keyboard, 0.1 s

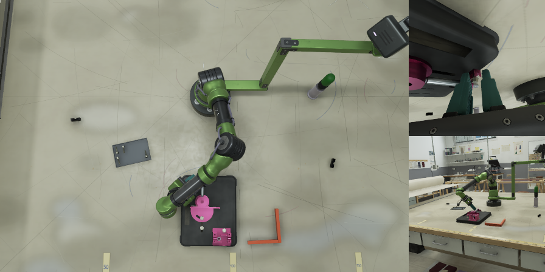R -34 1309 59, 40 80 45, -70 -5 71, 19. Camera 1364, 1 98 18, 100 -1 0

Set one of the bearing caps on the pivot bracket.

> a11 r5 w3 q1
